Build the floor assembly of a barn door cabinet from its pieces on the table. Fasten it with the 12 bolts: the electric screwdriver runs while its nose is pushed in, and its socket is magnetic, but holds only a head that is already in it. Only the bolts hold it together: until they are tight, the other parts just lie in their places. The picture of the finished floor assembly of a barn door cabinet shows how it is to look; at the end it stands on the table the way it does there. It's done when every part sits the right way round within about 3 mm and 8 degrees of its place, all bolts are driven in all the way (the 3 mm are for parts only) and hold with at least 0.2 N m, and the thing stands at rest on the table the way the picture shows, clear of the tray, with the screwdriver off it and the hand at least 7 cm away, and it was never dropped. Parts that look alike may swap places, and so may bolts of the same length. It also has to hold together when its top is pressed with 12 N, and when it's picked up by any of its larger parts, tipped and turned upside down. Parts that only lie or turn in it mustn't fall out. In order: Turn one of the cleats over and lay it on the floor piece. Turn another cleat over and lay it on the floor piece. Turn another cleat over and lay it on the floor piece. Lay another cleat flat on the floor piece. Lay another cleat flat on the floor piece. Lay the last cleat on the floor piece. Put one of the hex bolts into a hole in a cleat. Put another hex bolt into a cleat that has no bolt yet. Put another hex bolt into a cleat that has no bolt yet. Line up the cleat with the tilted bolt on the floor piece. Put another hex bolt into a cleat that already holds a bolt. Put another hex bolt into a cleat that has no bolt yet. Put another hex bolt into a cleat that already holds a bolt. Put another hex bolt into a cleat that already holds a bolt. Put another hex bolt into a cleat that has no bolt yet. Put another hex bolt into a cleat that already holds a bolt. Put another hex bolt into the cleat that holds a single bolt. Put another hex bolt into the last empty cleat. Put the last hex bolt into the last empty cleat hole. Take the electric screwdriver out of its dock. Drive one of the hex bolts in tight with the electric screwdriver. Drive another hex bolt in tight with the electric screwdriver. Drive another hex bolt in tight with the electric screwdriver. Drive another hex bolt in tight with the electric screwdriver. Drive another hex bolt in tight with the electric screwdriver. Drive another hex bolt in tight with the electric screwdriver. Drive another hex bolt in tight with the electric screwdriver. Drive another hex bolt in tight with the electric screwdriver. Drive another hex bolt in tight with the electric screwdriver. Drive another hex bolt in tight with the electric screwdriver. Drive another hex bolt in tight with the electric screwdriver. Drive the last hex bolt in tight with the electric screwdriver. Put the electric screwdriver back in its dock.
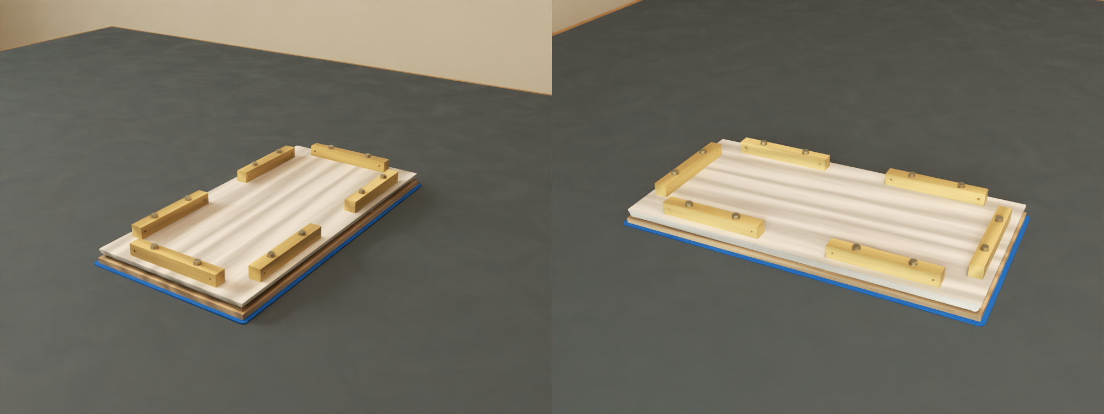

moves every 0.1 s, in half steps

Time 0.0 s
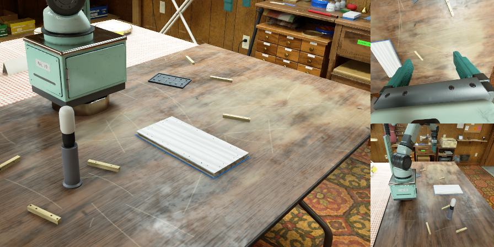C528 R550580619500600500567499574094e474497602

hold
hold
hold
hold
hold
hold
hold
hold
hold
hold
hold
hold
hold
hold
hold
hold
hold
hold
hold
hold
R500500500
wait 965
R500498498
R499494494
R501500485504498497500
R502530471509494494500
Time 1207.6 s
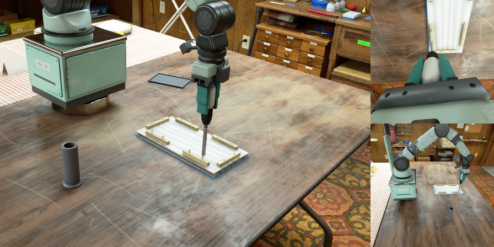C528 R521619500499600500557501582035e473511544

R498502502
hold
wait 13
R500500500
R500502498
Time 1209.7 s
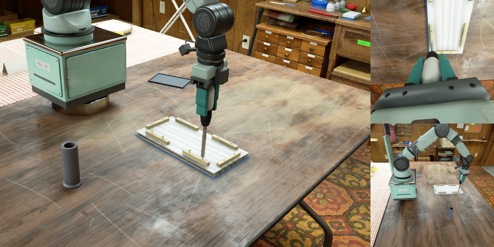C528 R521620500500600500557500582035e473511544

hold
R496508501
R496508501
R496508501
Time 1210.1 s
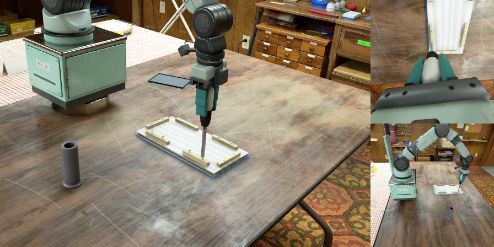C528 R520620501500600499557500582035e473511544

hold
hold
hold
hold
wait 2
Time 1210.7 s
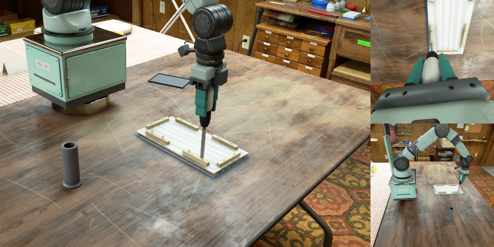C528 R520620501500600499557501582035e473511544

hold
hold
hold
hold
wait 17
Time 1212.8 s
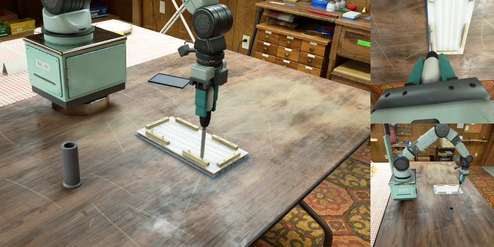C528 R520620501500600499557501582035e473511544

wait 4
R498506500
R498508500
R498510500
R498512502
R498512502
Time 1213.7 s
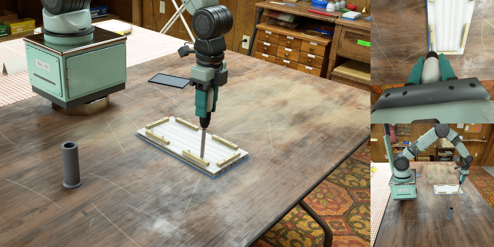C528 R520621501500600499557501582035e473511544

hold
hold
hold
hold
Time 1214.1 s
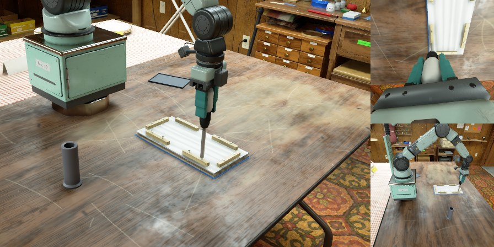C528 R520621501500600499557501582035e473511544

hold
hold
hold
hold
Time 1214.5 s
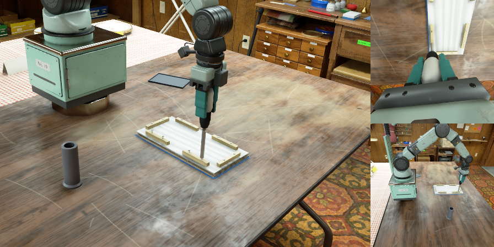C528 R520621501500600499557501582035e473511544

hold
hold
hold
hold
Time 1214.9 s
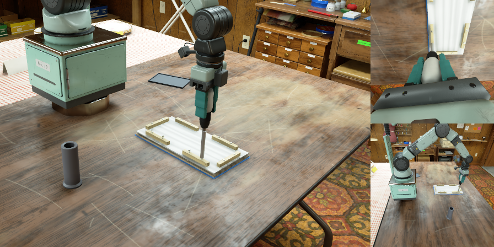C528 R520621501500600499557501582035e474511544

hold
hold
hold
hold
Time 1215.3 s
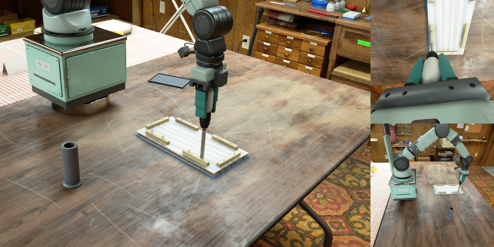C528 R520621501500600499557501582035e474511544

hold
hold
hold
hold
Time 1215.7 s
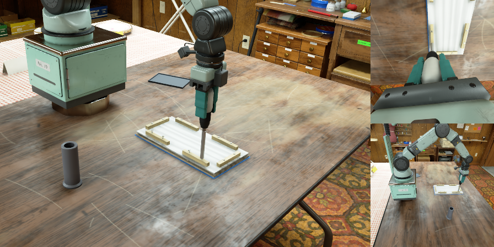C528 R520621501500600499557501582035e474511544

hold
hold
hold
hold
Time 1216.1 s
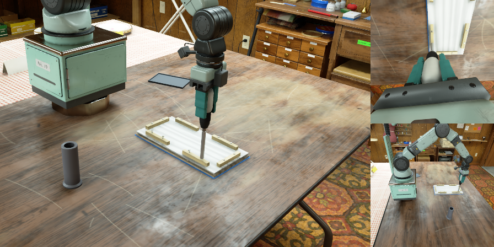C528 R520621501500600499557501582035e474511544

hold
hold
hold
hold
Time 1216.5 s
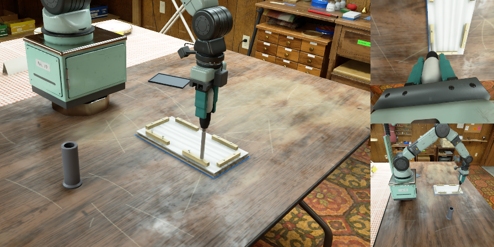C528 R520621501500600499557501582035e474511544

hold
R498508500
R498510500
hold
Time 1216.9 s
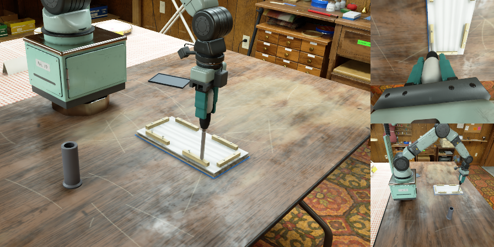C528 R520622501500600500557501582035e474512543

hold
hold
R496508503
hold
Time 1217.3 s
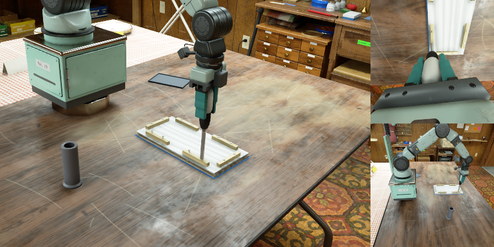C528 R520622501500600499557501582035e474511543

hold
hold
hold
R498510502
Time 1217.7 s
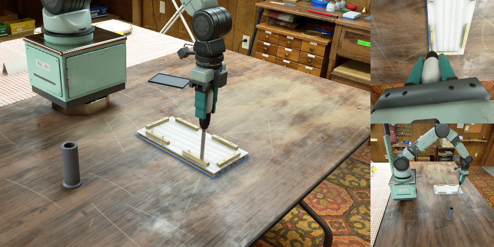C528 R520622501500600499557501582035e473511544

hold
hold
hold
R496508503
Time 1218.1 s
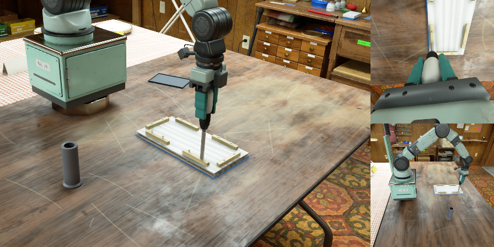C528 R520622501500600499557501582035e474512544

hold
R496510503
hold
hold
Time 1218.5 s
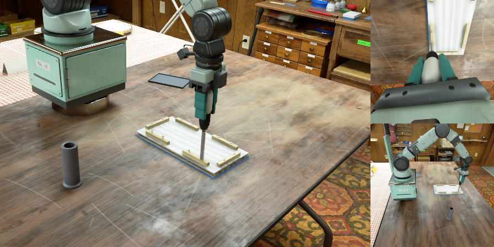C528 R520622501500600499557501582035e474511544

hold
hold
hold
hold
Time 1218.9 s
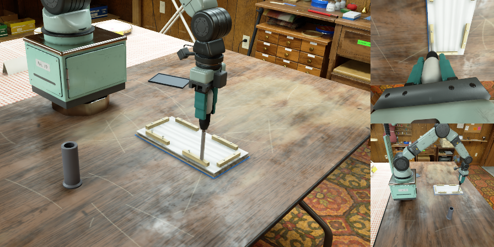C528 R520622501500600499557501582035e474511544

hold
R498508500
hold
R498508500
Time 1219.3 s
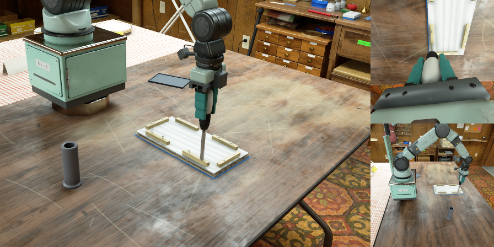C528 R520622501500600499557501582035e474512543

hold
hold
R498510502
hold
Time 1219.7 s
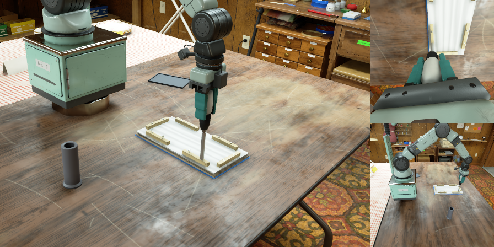C528 R520622501500600499557501582035e474512543

hold
hold
hold
hold
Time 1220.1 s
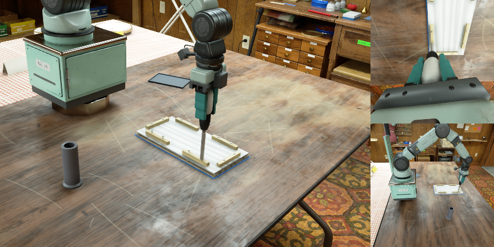C528 R520622501500600499557501582035e474512543

hold
hold
hold
hold
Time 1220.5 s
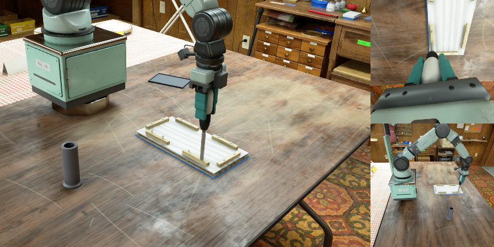C528 R520622501500600499557501582035e474512543

hold
hold
R498502500
R500492500
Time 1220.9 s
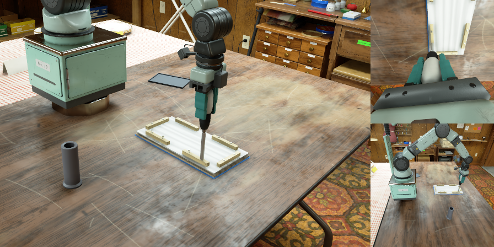C528 R520622501500600499557501582035e474512543

R498480502
R497468505
R485466515
R471478528
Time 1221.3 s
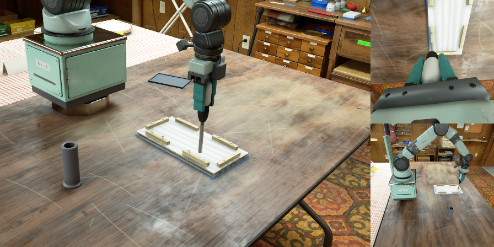C528 R518617503499600500557501582035e472508545

R469492531
R476498525
R489502514
hold
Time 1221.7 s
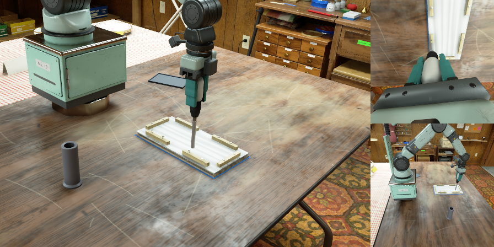C528 R514617507499600499557501582035e469504548

hold
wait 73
R498498500
R495502503
R489506506
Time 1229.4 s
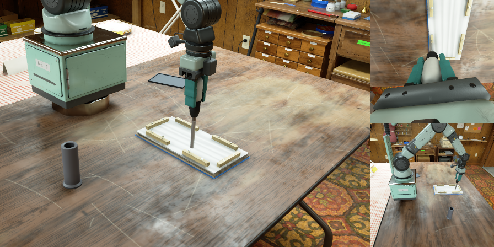C528 R513617507499600500557501582035e469504548

R489508508
R493506505
R496506503
R498506500
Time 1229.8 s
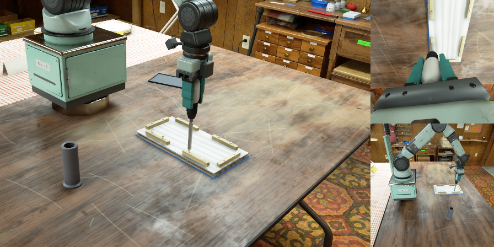C528 R512619508499600500557501582035e469503548

R500504500
R502502500
R502502500
hold
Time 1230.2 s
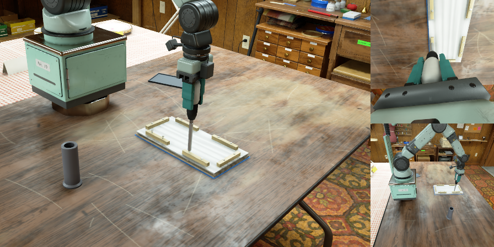C528 R512619508499600500557501582035e469504548

R500504502
R502506502
R500508502
hold
R498508502
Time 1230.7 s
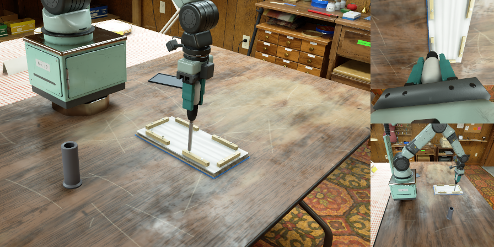C528 R512620509499600499557501582035e469504548

hold
hold
hold
hold
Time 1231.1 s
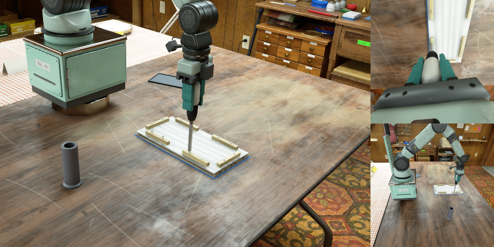C528 R512620509499600499557501582035e469504548

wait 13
R498504502
R498506502
R496508503
R496510501
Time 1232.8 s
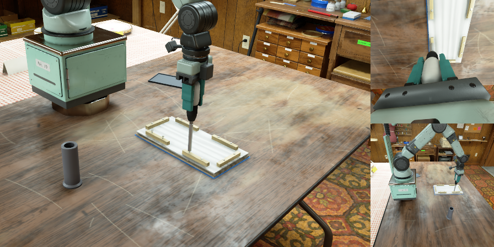C528 R512621509500600499557501582035e469504548

R496512501
R498510502
hold
R498508502
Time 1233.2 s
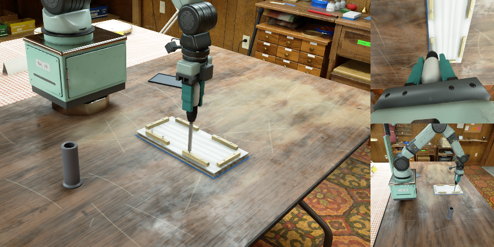C528 R512621509500600499557501582035e469504548

hold
R498510500
hold
hold
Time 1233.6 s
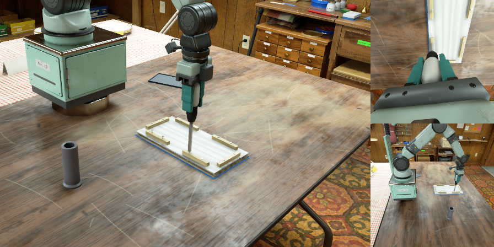C528 R512621509500600499557501582035e469505548

hold
R498510502
hold
R498510500
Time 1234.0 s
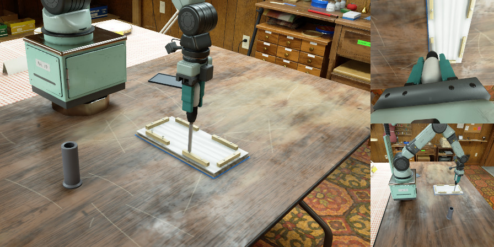C528 R512621509500600499557501582035e470505548

hold
hold
R498510502
hold
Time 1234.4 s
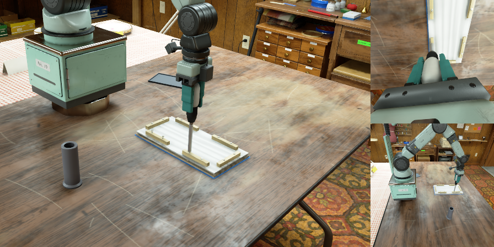C528 R512621509500600499557501582035e470505547

R499510504
hold
hold
hold
